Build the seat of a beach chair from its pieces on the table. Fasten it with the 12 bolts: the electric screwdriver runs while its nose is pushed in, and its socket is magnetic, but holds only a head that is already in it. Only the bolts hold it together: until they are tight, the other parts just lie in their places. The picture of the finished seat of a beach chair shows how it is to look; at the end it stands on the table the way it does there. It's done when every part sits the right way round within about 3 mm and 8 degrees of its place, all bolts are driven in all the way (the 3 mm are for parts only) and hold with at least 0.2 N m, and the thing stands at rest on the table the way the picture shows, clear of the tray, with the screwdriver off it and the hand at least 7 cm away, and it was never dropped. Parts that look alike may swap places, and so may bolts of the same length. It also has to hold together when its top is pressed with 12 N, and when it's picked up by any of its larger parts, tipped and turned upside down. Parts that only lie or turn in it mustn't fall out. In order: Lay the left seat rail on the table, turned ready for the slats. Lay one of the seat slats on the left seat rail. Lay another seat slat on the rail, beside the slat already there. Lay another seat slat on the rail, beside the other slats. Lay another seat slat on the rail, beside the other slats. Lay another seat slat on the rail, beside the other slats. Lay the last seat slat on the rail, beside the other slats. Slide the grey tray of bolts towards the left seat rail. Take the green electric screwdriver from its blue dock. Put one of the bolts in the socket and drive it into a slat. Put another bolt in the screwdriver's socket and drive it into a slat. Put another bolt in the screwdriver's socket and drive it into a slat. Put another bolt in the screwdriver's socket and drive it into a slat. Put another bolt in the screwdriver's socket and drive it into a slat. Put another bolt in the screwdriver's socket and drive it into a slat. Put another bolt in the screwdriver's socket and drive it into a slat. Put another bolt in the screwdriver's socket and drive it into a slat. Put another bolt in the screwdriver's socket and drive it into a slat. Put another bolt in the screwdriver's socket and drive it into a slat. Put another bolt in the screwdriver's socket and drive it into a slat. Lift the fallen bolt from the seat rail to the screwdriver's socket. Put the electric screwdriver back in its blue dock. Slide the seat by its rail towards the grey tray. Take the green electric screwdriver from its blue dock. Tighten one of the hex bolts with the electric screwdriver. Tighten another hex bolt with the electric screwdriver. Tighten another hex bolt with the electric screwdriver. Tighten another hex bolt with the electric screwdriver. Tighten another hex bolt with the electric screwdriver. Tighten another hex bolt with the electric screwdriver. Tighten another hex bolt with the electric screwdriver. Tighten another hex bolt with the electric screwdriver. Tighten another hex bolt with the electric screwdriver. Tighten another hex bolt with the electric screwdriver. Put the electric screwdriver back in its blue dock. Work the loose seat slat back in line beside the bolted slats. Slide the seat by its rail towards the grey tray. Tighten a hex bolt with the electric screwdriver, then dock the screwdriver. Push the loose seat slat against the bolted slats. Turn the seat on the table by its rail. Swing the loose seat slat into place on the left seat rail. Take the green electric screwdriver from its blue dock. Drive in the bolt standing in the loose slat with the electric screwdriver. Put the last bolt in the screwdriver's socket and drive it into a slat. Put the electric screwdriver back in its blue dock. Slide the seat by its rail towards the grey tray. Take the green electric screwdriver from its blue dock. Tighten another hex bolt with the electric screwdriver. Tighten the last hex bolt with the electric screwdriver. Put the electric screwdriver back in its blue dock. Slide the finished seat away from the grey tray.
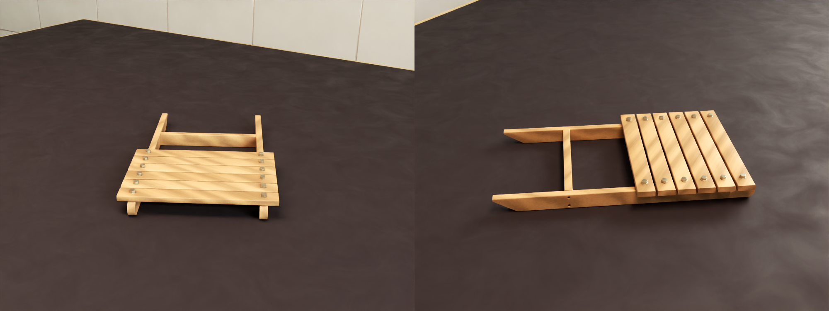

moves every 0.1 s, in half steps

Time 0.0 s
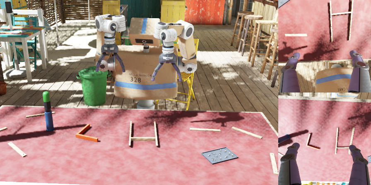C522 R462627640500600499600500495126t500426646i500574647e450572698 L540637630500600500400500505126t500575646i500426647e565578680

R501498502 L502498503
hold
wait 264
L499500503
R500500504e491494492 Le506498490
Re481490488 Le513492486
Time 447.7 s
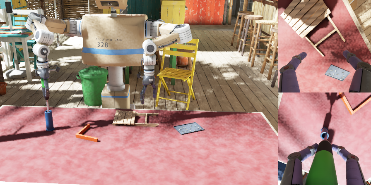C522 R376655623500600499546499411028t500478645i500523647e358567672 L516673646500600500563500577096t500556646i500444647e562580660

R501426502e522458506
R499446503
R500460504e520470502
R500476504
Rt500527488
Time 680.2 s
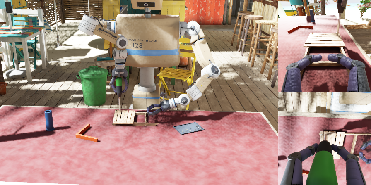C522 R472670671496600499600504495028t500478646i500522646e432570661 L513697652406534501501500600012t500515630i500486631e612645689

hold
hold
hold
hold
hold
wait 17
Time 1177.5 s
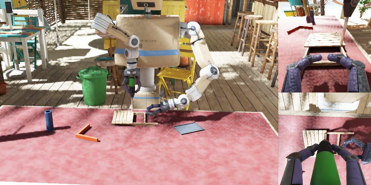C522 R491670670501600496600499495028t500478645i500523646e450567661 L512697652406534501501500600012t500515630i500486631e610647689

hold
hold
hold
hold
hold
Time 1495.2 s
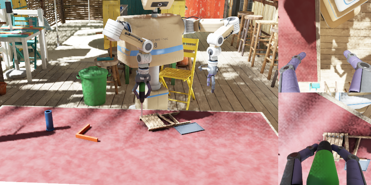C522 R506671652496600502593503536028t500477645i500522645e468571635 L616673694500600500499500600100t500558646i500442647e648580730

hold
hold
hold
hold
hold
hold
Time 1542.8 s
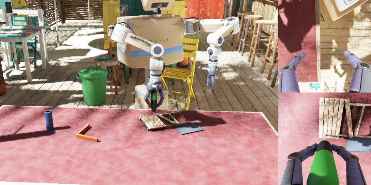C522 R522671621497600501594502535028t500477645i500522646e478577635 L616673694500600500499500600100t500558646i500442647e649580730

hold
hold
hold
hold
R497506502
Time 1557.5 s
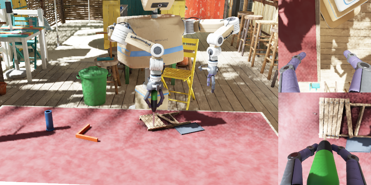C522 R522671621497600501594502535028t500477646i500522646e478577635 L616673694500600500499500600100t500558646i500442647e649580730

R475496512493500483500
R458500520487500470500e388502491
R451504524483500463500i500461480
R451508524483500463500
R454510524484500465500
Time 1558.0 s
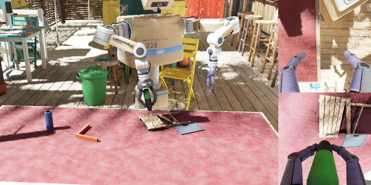C522 R514672625521597490592484536028t500477645i500522646e452579635 L616673694500600500499500600100t500558646i500442647e648580730

R461508520486500469500
R477500513492500482500
R492490507
R501482502
R503476505501500502500
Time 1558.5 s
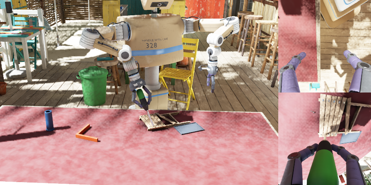C522 R509672627535592484589473537028t500477646i500522646e436583639 L616673694500600500499500600100t500558646i500442647e648580730

R501468518505500509500
R502464536508500518500
R505474557514502531500
R507484577519502540500e620454479
R508488586520502542500
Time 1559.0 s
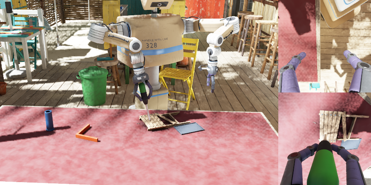C522 R510666638516598492593487535028t500477646i500522646e451574635 L616673694500600500499500600100t500558646i500442647e648580730

R504492583515500538500
R501496573510500525500
R498502557505500513500
R497510539
R499512522
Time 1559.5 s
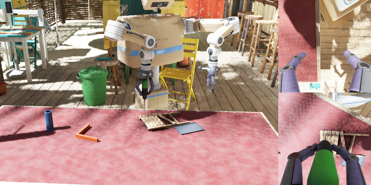C522 R510667654497600500594503534028t500477646i500522646e470572635 L616673694500600500499500600100t500558646i500442647e648580730

R499506510502500499500
hold
hold
hold
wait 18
R500498500
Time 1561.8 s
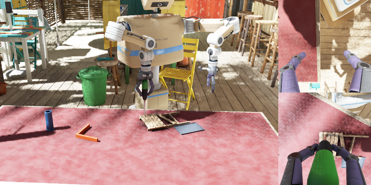C522 R510668655498600501594502534028t500477646i500522646e470573635 L616673694500600500499500600100t500558646i500442647e648580730

R499498498
R499500498
R499498498
R500498500
R498498501
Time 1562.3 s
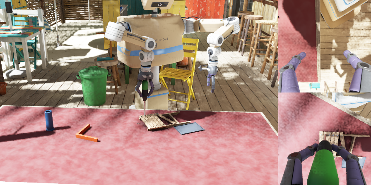C522 R510669654498600501594502534028t500477646i500522646e470574635 L616673694500600500499500600100t500558646i500442647e648580730

R499502503
R499502503
R499504503
R499508503
R499510503e504504500
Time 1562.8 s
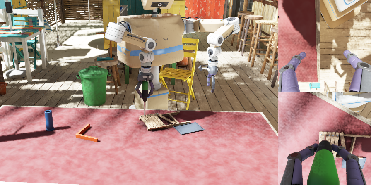C522 R510670654497600501594502534028t500477645i500522646e470575634 L616673694500600500499500600100t500558646i500442647e648580730

R499510503
R497510502
hold
R497506502t500527488
R498506501
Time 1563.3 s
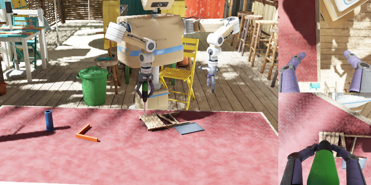C522 R510671654498600501594502534028t500477645i500522646e471575634 L616673694500600500499500600100t500558646i500442647e648580730

hold
R499506503
hold
hold
hold
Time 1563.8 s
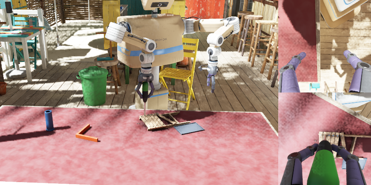C522 R511672654497600501594502534028t500477645i500522646e471575634 L616673694500600500499500600100t500558646i500442647e648580730

hold
R497506502
hold
R499506503
R499506503
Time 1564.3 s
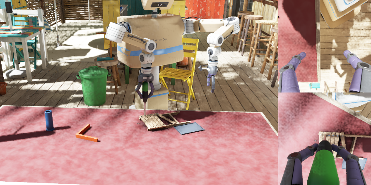C522 R511672654497600501594502534028t500477645i500522646e471575634 L616673694500600500499500600100t500558646i500442647e648580730

hold
R497506502
hold
hold
hold
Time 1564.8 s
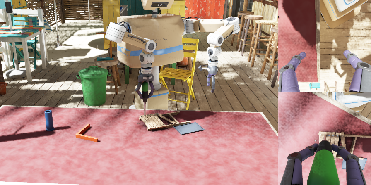C522 R511672654497600501594502534028t500477645i500522646e471575634 L616673694500600500499500600100t500558646i500442647e648580730

hold
hold
hold
hold
hold
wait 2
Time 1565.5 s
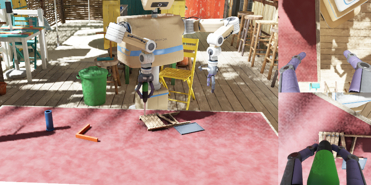C522 R511672654497600501594502534028t500477645i500522646e471575634 L616673694500600500499500600100t500558646i500442647e648580730

hold
hold
hold
hold
hold
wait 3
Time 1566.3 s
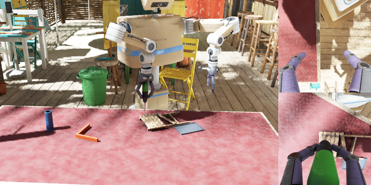C522 R511672654497600501594502534028t500477645i500522646e471575634 L616673694500600500499500600100t500558646i500442647e648580730

hold
hold
hold
hold
hold
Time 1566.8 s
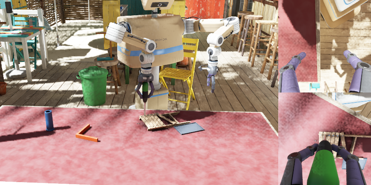C522 R511672654497600501594502534028t500477645i500522646e471575634 L616673694500600500499500600100t500558646i500442647e648580730

hold
hold
hold
hold
hold
hold
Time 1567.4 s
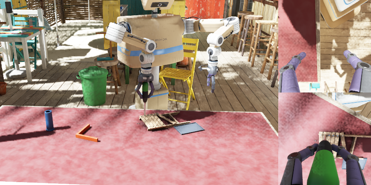C522 R511672654497600501594502534028t500477645i500522646e471575634 L616673694500600500499500600100t500558646i500442647e648580730

hold
hold
hold
hold
hold
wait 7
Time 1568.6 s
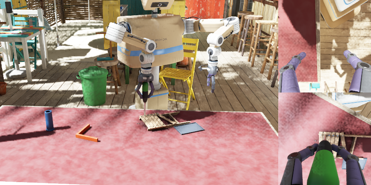C522 R511672654497600501594502534028t500477645i500522646e471575634 L616673694500600500499500600100t500558646i500442647e648580730

hold
hold
hold
hold
hold
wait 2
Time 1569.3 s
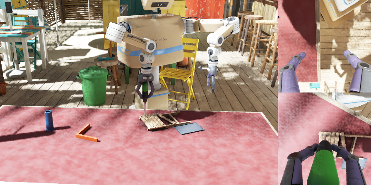C522 R511672654497600501594502534028t500477645i500522646e471575634 L616673694500600500499500600100t500558646i500442647e648580730

hold
hold
hold
R498504504
R498500504
R498498504
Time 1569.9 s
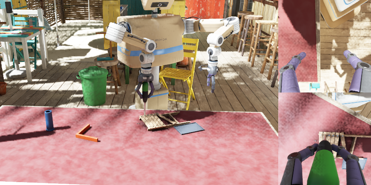C522 R511672654497600501594502534028t500477645i500522646e471575634 L616673694500600500499500600100t500558646i500442647e648580730

R498496504
hold
R497498502
hold
hold
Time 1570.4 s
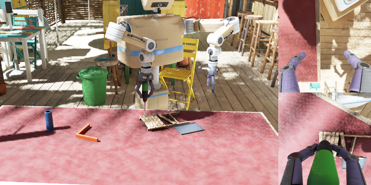C522 R510671654498600501594502534028t500477645i500522646e470574634 L616673694500600500499500600100t500558646i500442647e648580730

hold
hold
hold
hold
hold
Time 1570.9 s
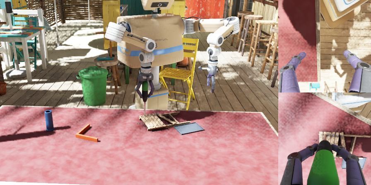C522 R510671654498600501594502534028t500477645i500522646e470574634 L616673694500600500499500600100t500558646i500442647e648580730

hold
hold
hold
hold
hold
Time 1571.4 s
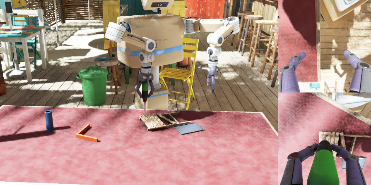C522 R510671654498600501594502534028t500477645i500522646e470574634 L616673694500600500499500600100t500558646i500442647e648580730

hold
hold
hold
hold
hold
hold
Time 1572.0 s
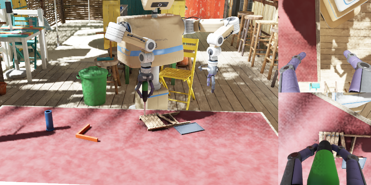C522 R510671654498600501594502534028t500477645i500522646e470574634 L616673694500600500499500600100t500558646i500442647e648580730

hold
hold
Ri500461479
hold
hold
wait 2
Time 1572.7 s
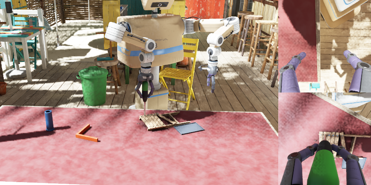C522 R510671654498600501594502534028t500477645i500522646e470574634 L616673694500600500499500600100t500558646i500442647e648580730

hold
hold
hold
hold
hold
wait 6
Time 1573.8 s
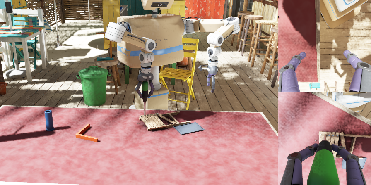C522 R510671654498600501594502534028t500477645i500522646e470574634 L616673694500600500499500600100t500558646i500442647e648580730

hold
hold
hold
hold
hold
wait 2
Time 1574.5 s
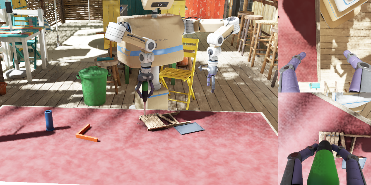C522 R510671654498600501594502534028t500477645i500522646e470574634 L616673694500600500499500600100t500558646i500442647e648580730

hold
hold
hold
hold
hold
hold
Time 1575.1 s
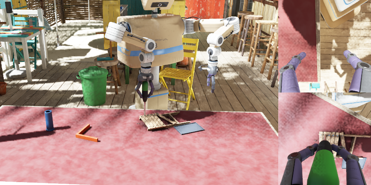C522 R510671654498600501594502534028t500477645i500522646e470574634 L616673694500600500499500600100t500558646i500442647e648580730

hold
hold
hold
hold
hold
hold
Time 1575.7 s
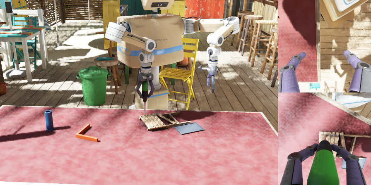C522 R510671654498600501594502534028t500477645i500522646e470574634 L616673694500600500499500600100t500558646i500442647e648580730

hold
hold
hold
hold
hold
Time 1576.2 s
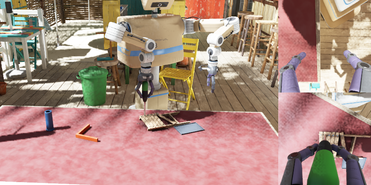C522 R510671654498600501594502534028t500477645i500522646e470574634 L616673694500600500499500600100t500558646i500442647e648580730

hold
hold
hold
hold
hold
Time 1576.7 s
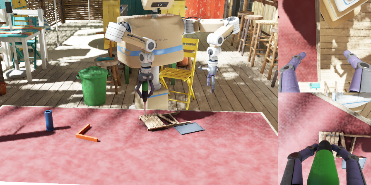C522 R510671654498600501594502534028t500477645i500522646e470574634 L616673694500600500499500600100t500558646i500442647e648580730

hold
hold
hold
hold
hold
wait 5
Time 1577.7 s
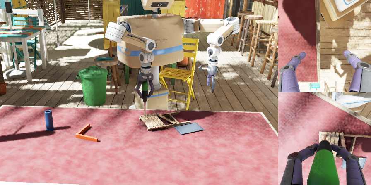C522 R510671654498600501594502534028t500477645i500522646e470574634 L616673694500600500499500600100t500558646i500442647e648580730

hold
hold
hold
hold
hold
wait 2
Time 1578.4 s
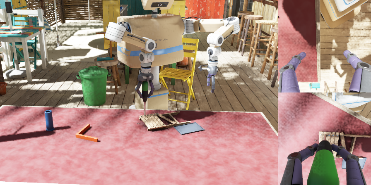C522 R510671654498600501594502534028t500477645i500522646e470574634 L616673694500600500499500600100t500558646i500442647e648580730

hold
hold
hold
hold
hold
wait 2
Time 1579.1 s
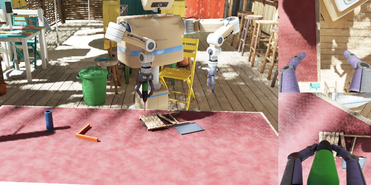C522 R510671654498600501594502534028t500477645i500522646e470574634 L616673694500600500499500600100t500558646i500442647e648580730

hold
hold
hold
hold
hold
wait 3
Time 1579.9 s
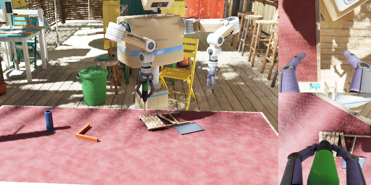C522 R510671654498600501594502534028t500477645i500522646e470574634 L616673694500600500499500600100t500558646i500442647e648580730

hold
hold
hold
hold
hold
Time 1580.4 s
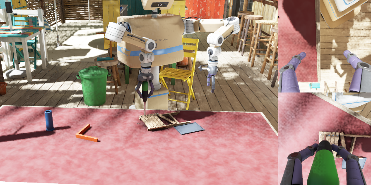C522 R510671654498600501594502534028t500477645i500522646e470574634 L616673694500600500499500600100t500558646i500442647e648580730

hold
hold
hold
hold
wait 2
R498498501
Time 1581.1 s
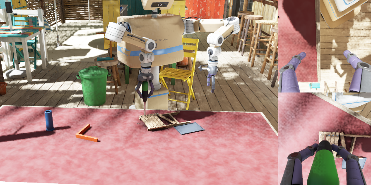C522 R510671654498600501594502534028t500477645i500522646e470574634 L616673694500600500499500600100t500558646i500442647e648580730

R492498491511500496500
R484500472524500489500
R475502461532500484500
R474506459534500483500
R475510461535500484500
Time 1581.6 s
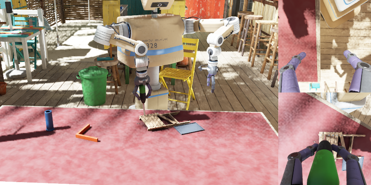C522 R507671647507598521593486533028t500477645i500522646e454578634 L616673694500600500499500600100t500558646i500442647e649580730

R477512460535500484500
R483508471525500488500
R491498489
R498486501
R500478504
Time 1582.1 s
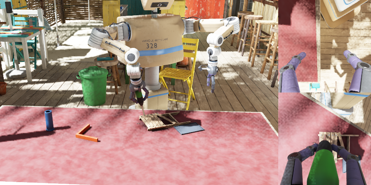C522 R504672642516591538592472529028t500477646i500522646e448582635 L616673694500600500499500600100t500558646i500442647e649580730

R509478516491500505500
R520482530481500511500
R529482546467500519500e553470495
R533482553456500523500
R533482553456500521500
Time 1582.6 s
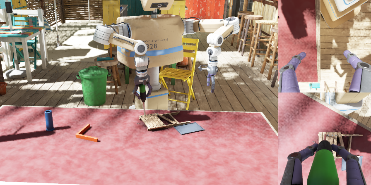C522 R509669649504599517594491533028t500477646i500522646e458576634 L616673694500600500499500600100t500558646i500442647e649580730

R532486546468500512500
R525494539482500508500
R518500527
R510502517
hold
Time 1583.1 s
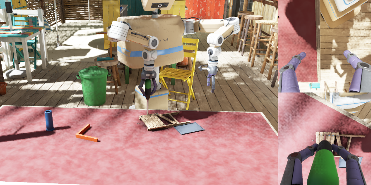C522 R515668657497600501594502534028t500477646i500522646e475573635 L616673694500600500499500600100t500558646i500442647e649580730

hold
hold
hold
R499496503
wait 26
R498496504
